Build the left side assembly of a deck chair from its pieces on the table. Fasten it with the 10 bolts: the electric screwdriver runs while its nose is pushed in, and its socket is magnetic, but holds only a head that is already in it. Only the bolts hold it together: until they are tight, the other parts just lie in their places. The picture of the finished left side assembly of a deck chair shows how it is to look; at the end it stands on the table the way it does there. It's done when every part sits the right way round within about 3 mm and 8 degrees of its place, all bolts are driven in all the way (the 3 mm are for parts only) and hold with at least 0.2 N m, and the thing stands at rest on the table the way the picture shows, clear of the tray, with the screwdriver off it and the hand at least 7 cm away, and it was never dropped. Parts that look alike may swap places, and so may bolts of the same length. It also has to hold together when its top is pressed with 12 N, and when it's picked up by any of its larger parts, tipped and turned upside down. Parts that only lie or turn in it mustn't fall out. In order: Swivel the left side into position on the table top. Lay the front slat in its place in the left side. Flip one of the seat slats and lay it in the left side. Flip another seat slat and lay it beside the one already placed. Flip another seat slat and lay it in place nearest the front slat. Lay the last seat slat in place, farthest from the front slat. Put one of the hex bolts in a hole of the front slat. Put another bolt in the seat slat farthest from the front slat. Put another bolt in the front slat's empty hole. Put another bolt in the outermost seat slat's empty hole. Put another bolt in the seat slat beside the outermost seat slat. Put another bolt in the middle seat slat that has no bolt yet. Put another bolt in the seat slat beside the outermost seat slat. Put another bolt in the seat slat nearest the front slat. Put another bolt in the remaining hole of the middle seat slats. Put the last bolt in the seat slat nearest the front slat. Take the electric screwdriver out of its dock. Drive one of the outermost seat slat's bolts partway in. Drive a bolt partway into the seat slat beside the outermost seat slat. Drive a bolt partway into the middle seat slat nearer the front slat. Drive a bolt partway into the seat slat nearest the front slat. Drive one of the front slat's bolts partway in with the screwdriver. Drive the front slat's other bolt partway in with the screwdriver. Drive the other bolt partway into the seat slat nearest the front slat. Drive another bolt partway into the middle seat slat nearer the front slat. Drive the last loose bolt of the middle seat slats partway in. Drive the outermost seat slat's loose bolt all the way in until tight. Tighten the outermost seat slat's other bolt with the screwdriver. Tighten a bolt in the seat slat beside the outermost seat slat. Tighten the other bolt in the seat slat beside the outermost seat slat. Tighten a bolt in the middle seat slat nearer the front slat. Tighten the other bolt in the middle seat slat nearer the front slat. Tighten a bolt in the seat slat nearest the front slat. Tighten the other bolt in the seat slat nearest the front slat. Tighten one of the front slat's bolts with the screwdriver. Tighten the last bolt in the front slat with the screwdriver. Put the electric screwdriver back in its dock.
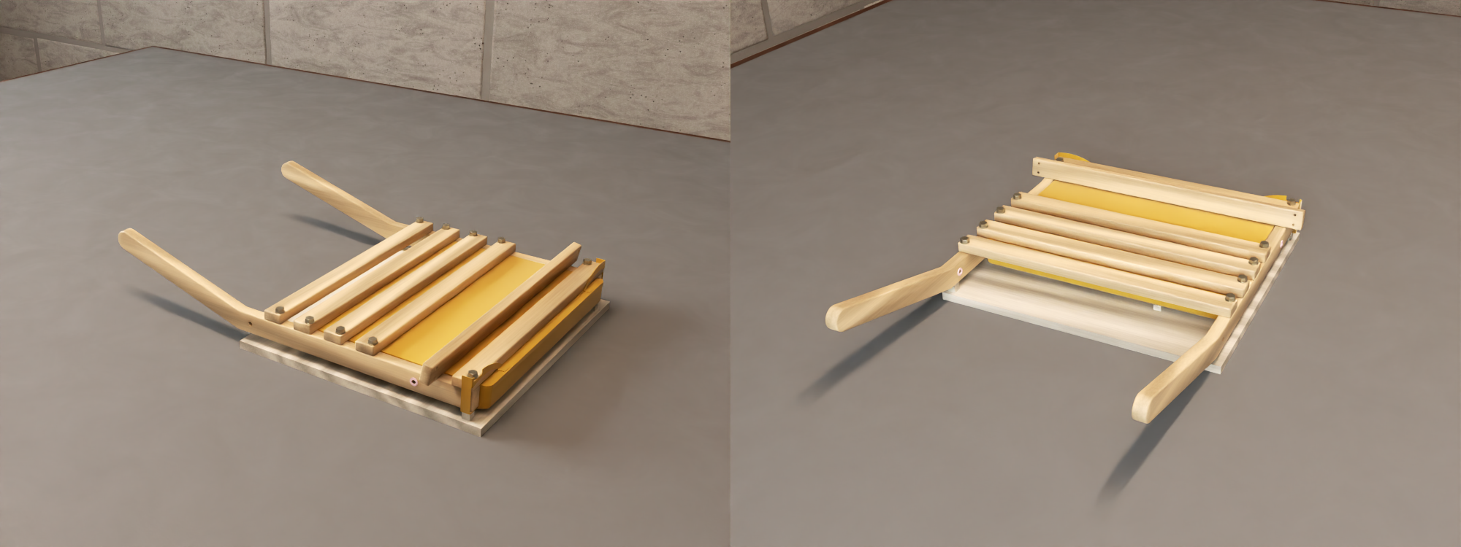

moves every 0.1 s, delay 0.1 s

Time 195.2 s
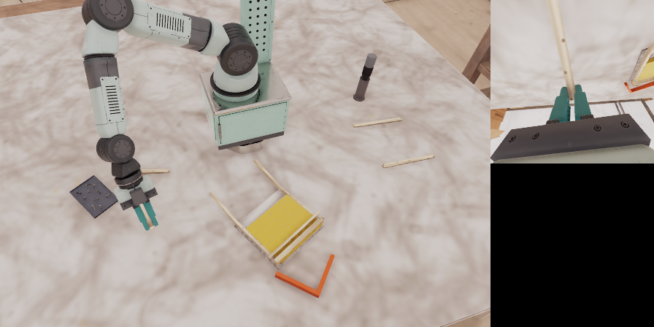C552 R436718364530582451585499552014e418611448

R501482499486500492500
R501483499486500492500
R501484499486500492500
R501485499486500491500
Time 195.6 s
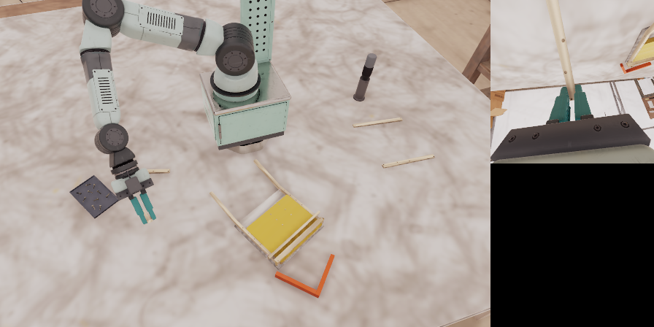C552 R437709363539566436585500552014e408622465

R501486499486499491500
R501487499486499491500
R500489499487500491500
R500490499487500492500
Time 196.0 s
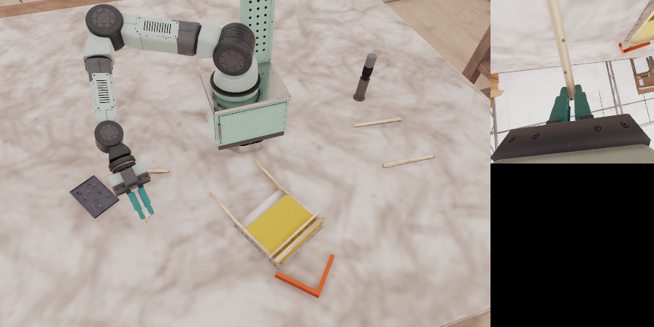C552 R437703363547545424585500553014e401641480

R500492500487500492500
R500493500486500491500
R500494499486501491500
R500496499487501492500
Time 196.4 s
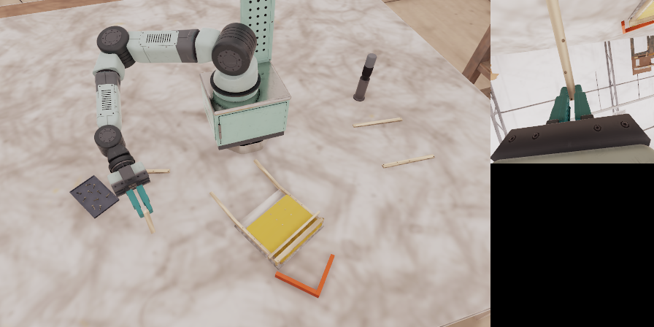C552 R437700363552523417585500553014e401663489

R501499498487500492500
R501504499486500491500
R501508499485500491500e523561501
R500513500485499491500e521548496
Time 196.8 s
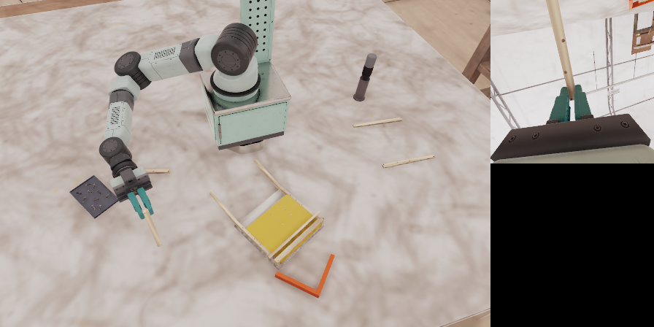C552 R437700362553499415585499553014e407688493

R498514504487500492500e513527497
R493511511492501495500e505507504
R490507515496500498500e500496510
R491504515e497490510
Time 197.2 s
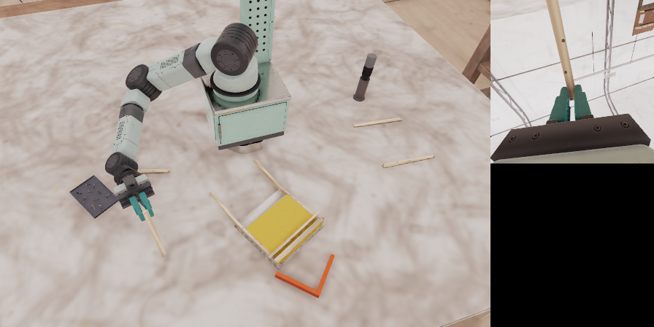C552 R435705365551480417585500553014e413701493

R491503515501500501500e494483511
R491503516504500502500e491476512
R489505518507500504500
R488506519511500507508e489461515
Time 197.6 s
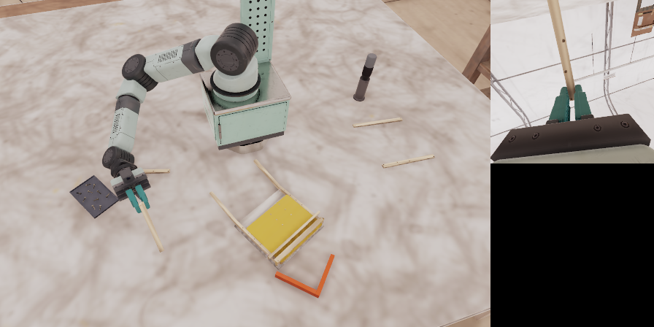C552 R430707373552485416585500552014e409691500

R488507520514500509500
R487509521515500509500
R488510520515499509500
R488511519516499510500
